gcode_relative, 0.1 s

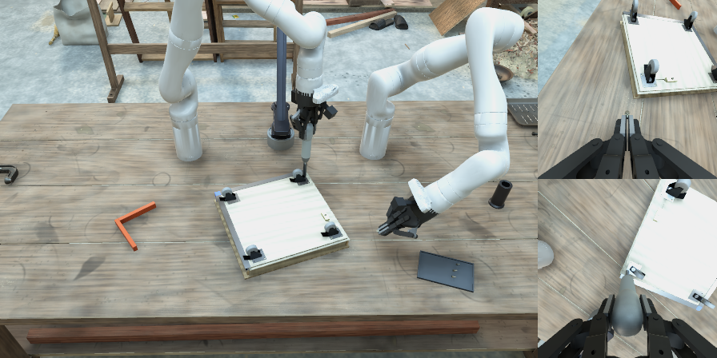R 231 70 992, 3 3 -100, 69 -73 0, 34. L 518 270 874, -4 -63 -77, -96 -19 21, 1. Camera 1311 -56 1812, -73 1 -69, 1 100 0

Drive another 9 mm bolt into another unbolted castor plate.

T1 G91 G1 X0.1 Y0.3 Z2.2 A0.0 B0.0 C0.0 S24.6
T2 G91 G1 X-1.7 Y-5.6 Z-3.2 A-1.5 B-2.7 C-2.2 S0.0
